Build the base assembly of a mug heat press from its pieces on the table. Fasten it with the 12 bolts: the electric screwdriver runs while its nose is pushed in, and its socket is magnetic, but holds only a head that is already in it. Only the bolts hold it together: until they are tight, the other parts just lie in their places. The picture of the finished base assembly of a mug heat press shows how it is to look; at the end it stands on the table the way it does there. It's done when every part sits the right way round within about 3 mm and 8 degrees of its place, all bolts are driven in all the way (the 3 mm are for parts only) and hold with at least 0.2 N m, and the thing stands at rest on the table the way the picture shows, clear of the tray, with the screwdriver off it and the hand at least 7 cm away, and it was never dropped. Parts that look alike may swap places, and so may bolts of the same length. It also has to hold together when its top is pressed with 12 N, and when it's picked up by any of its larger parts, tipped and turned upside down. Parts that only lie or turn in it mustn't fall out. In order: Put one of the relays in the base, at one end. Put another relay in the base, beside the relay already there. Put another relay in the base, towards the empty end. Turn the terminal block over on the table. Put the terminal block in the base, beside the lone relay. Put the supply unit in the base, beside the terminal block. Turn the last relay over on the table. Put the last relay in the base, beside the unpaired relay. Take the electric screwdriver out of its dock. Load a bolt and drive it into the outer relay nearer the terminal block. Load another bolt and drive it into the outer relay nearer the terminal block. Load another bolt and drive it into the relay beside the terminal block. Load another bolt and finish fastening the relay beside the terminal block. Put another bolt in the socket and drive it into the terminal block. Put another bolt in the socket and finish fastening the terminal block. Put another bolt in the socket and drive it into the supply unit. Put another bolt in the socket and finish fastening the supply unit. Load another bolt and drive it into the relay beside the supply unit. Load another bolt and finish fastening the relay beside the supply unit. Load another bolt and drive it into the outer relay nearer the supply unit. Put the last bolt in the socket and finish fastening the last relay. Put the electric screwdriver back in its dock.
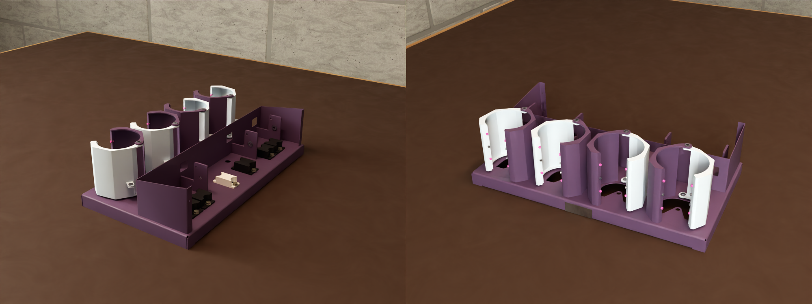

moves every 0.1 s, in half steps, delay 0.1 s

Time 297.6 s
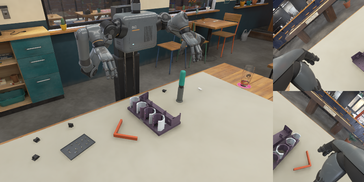C531 R461604477500600501555501416096t517487622i529606624m506607625r482607621e418627537 L574596508500600500445500584096t517513622i529394623m506393625r482393621e610596588

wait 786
R504498499498496501500
R508498499496490499500
R515496499491482499500e494498506
R521494499487476500500
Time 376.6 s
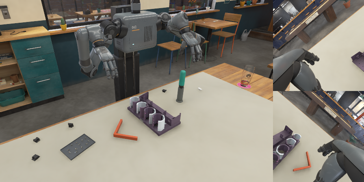C531 R462604476500600499557499418096t517487622i529606624m506607625r482607621e418627537 L574596508500600500445500584096t517513622i529394623m506393625r482393621e610596588

R525492498483470500500e487494506
R531490498480464496500e484494510
R538486499477458495500e485494512
R545482501472454493500e485494512
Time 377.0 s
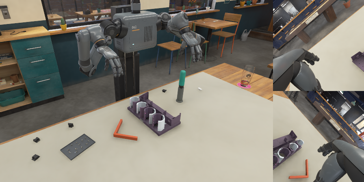C531 R467602475502599487574490434096t517487622i529606623m506607625r482607621e415626539 L574597508500600500445500584096t517513622i529394623m506393625r482393621e610596588

R547478503467452490500e482492515
R551472506463452485500e483492517
R553466505462452482500e481490517
R554458502459456478500e479488514
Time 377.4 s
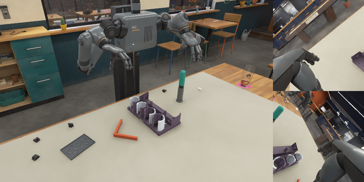C531 R478597475517593467591472468096t517487622i529606623m506607625r482607621e412624541 L574596508500600500445500584096t517513622i529394623m506393625r482393621e610596588

R551450499457464473500e477486512
R547442494457472468500e476484510
R538438489458478466500e476482510
R529436481460488463500e476480510
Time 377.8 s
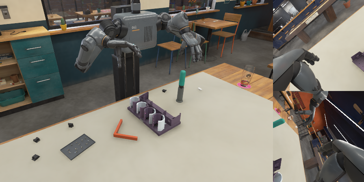C531 R490586475544573448587452506096t517487622i529606623m506607625r482607621e406620543 L574597508500600500445500584096t517513622i529394623m506393625r482393621e610596588

R517438469463498462500e476478510
R503442454468508462500e476478510
R488452441471522466500e476476510
R472470425477534470500e476476510
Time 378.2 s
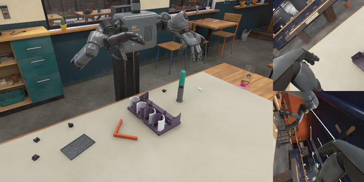C531 R495571468562542434571435525096t517487622i529606623m506607625r482607621e401615544 L574596508500600500445500584096t517513622i529394623m506393625r482393621e610596589

R456492411484544478500e477476508
R440520400494552489500e479474507
R426546397502560499500
R413530397506562498500e488480491
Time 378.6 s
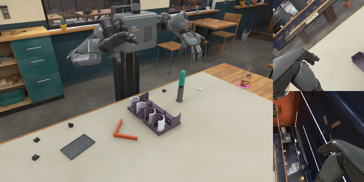C531 R485568448544525414566426512096t517487622i529606623m506607625r482607621e395609546 L574596508500600500445500584096t517513622i529394623m506393625r482393621e610596588

R402482401508562487500e500490468
R401458410513560483500e509496452
R405464423520556485500e514500449
R412482437528550488500e516500448
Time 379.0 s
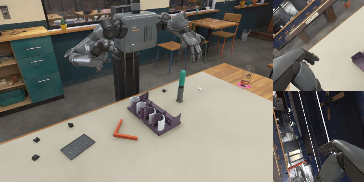C531 R464568426504530405559422478096t517487622i529606623m506607625r482607621e394606540 L574596508500600500445500584096t517513622i529394623m506393625r482393621e610596588

R422502453533544493500e516498450
R436518467539536497500e517494452
R449528482545528501500e518492454
R465532495549520506500e516488454
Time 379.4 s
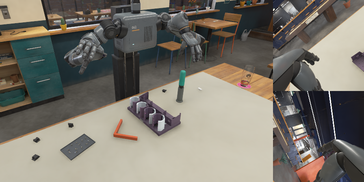C531 R446569415478553418542429443096t517487622i529606623m506607625r482607621e398605529 L574596508500600500445500584096t517513622i529394623m506393625r482393621e610596588

R484532503550510521500e512474449
R503542503551498525500e511470452
R524562502549490502500
R539576503548488479500
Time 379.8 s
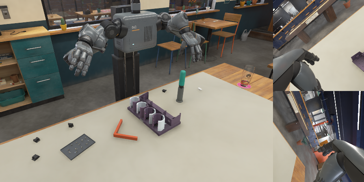C531 R441578416464575445543461419096t517487622i529606623m506607625r482607621e400601520 L574596508500600500445500584096t517513622i529394623m506393625r482393621e610596588

R546576509546488473500
R547566513540488475500
R546554518537490479500
R543544519531490481500
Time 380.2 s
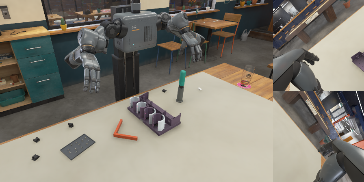C531 R451595418482594471547483413096t517487622i529606623m506607625r482607621e404601515 L574596508500600500445500584096t517513622i529394623m506393625r482393621e610596589

R538534518528490482500
R534528518523490486500e507500489
R527520516519492489500
R520514514514494493500
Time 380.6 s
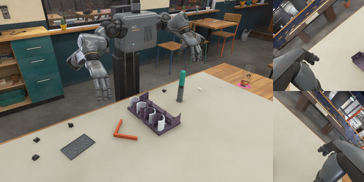C531 R460604423495600491552495415096t517487622i529606623m506607625r482607621e407602512 L574596508500600500445500584096t517513622i529394623m506393625r482393621e610596588

R517508511511496494500
R511504507507498495500
hold
hold
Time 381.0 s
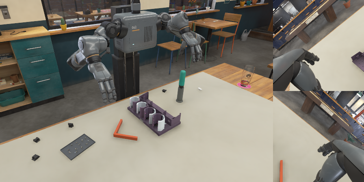C531 R464606426500600500554500416096t517487622i529606623m506607625r482607621e408603511 L574596508500600500445500584096t517513622i529394623m506393625r482393621e610596588

hold
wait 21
R500498500
R498490501
R498482501
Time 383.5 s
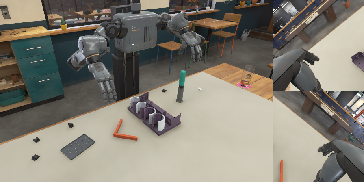C531 R464606426500600500554500416096t517487622i529606623m506607625r482607621e408603511 L574596508500600500445500584096t517513622i529394623m506393625r482393621e610596588

R501476502
R500474500
R500474500
R500480500
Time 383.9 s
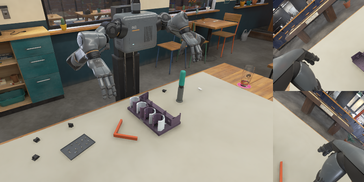C531 R464600426500600500554500416096t517487622i529606623m506607625r482607621e408601509 L574596508500600500445500584096t517513622i529394623m506393625r482393621e610596588

R500490500500498500500
hold
hold
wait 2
R503500501 L501500502 B500500502
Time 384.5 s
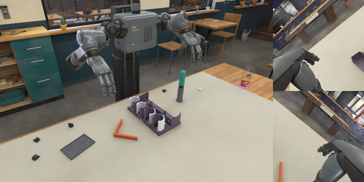C531 R464599426500600500555500417096t517487622i529606623m506607625r482607621e408600508 L574596508500600500445500584096t517513622i529394623m506393625r482393621e610596588

R508500499 L504500505500498500500 B500500507
R518498498500498500500 L510500509500496500500 B500500515
R530498496500494500500 L518500515500496500500 B500500523
R541500496498492501500 L522500520500494500500 B500500530
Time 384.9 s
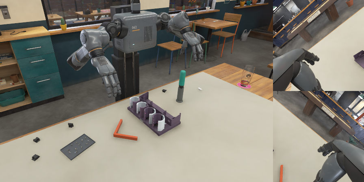C531 R471599425500600500558500419096t517487622i529606623m506607625r482607621e411599506 L577596512500600500442500581096t517513622i529394623m506393625r482393621e611596592

R542498498498494501500 L522500522500494500500 B500500536
R538498499500494500500 L518500521500494500500 B500500542
R534500501500494500500 L515498518500494500500 B500500547
R530500502500496500500 L513500519500494500500 B500500553
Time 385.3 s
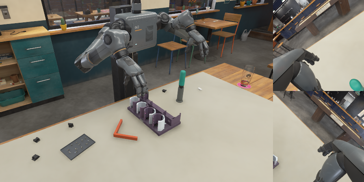C531 R500598424500600500571500430096t517487622i529606623m506607625r482607621e425598494 L590596527500600500430500571096t517513622i529394623m506393625r482393621e611597609

R531498504500496500500 L513500519500494500500 B500500558
R532500506500494500500 L511500519 B500500563
R530500507 L508500518500496500500 B500500567
R524500509500496500500 L508500518500496500500 B500500572
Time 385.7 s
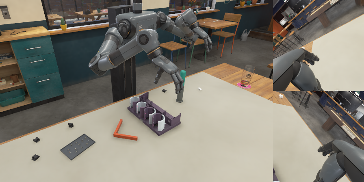C531 R537599430500600500584500446096t517487622i529606623m506607625r482607621e447597483 L604596550500600500416500554096t517513622i529394623m506393625r482393621e607598633

R522498509500496500500 L506500517500496500500 B500500575
R520498510499496498500e519504500 L503500516500496500500 B500500578
R518500509499496498500 L503498514500496500500 B500500581
R513500508 L502500512 B500500583
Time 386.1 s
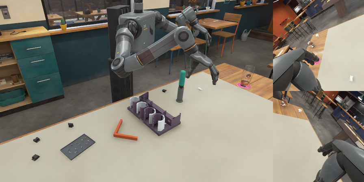C531 R579599447500600500595500470096t517487622i529606623m506607625r482607621e478597476 L612596581500600500405500531096t517513622i529394623m506393625r482393621e596598661

R512498509500498500500 L500500511500498500500 B500500585
R507498508 L499498509 B500500585
R504500505 L500500506500498500500 B500500586
B500500585
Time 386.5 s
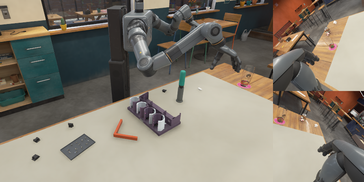C531 R617599476500600500600500496096t517487622i529606623m506607625r482607621e512597477 L613596614500600500400500504096t517513622i529394623m506393625r482393621e576598687

B500500584
R497498499e501506504 L499498498 B500500582
R494498496 L501498496 B500500580
R495500491 L502500493500502500500 B500500578
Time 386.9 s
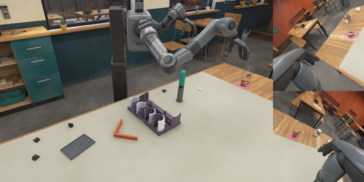C531 R646598516500600500597500524096t517487622i529606623m506607625r482607621e549598490 L604596647500600499403500476096t517513622i529394623m506393625r482393621e545598708

R494500487500502500500 L501500491 B500500575
R493500486 L502500489500504500500 B500500571
R492500482500504500500 L506498487 B500500566
R490498478499504498500 L508498487500504500500 B500500561
